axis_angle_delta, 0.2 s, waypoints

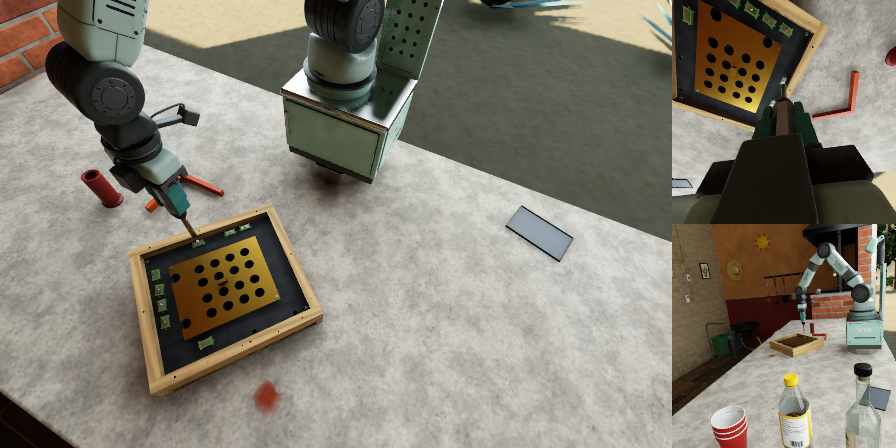R 428 -146 199, 0 0 -100, -2 -100 0, 29. Camera 604 231 644, -51 -19 -84, -44 89 6

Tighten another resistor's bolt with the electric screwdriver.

position: 0.0 0.0 -0.8; rotation: 0.52 -0.52 -0.67 0.2; gripper: 0.0
